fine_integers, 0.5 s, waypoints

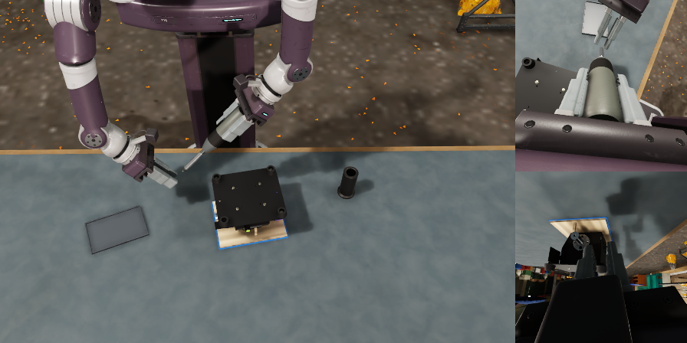R 437 -95 117, 7 65 -76, -98 -11 -19, 18. L 395 53 253, 21 -69 -70, -95 -30 1, 35. Base. Camera 1145 117 1101, -59 1 -81, 2 100 -1
43697,-9451,11687,-19222,15960,5187,1766,39522,5288,25340,20384,-14921,8550,3520,0,0,0

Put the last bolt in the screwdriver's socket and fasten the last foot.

43618,-9512,11644,-19226,15889,5212,1766,40325,5474,27340,21061,-15446,7748,2587,-3,7,0
